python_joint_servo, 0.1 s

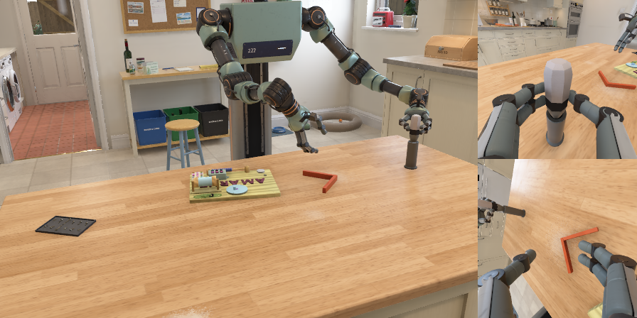R joints 41 -6 59 35 -96 76, 622 -28 176, 0 64 -77, 39 -71 -59, 65, tips 0 -42 145, 12 40 146, -12 40 147. L joints 10 39 62 117 -59 -5, 595 402 155, 70 -65 -29, -68 -73 -1, 27, tips 0 22 145, 12 -23 146, -12 -22 146. Torso joints 761. Base. Camera 1841 -723 617, -89 30 -34, 33 94 -4
right.servo_j([0.723, -0.113, 1.022, 0.614, -1.668, 1.328])
right.gripper.move(0.065)
right.move_thumb(0.000, -0.042, 0.145)
right.move_index(0.012, 0.040, 0.146)
right.move_middle(-0.012, 0.040, 0.147)
left.servo_j([0.178, 0.687, 1.075, 2.050, -1.025, -0.084])
left.gripper.move(0.027)
left.move_thumb(0.000, 0.022, 0.145)
left.move_index(0.012, -0.023, 0.146)
left.move_middle(-0.012, -0.022, 0.146)
torso.move(0.761)
base.move(0.000, 0.000, 0.000)

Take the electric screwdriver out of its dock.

right.servo_j([0.720, -0.113, 1.026, 0.615, -1.670, 1.329])
right.gripper.move(0.066)
right.move_index(0.012, 0.041, 0.147)
right.move_middle(-0.012, 0.041, 0.147)
left.servo_j([0.139, 0.741, 1.183, 2.066, -0.990, -0.004])
left.gripper.move(0.013)
left.move_thumb(0.000, -0.009, 0.129)
left.move_index(0.012, 0.003, 0.136)
left.move_middle(-0.012, 0.003, 0.136)
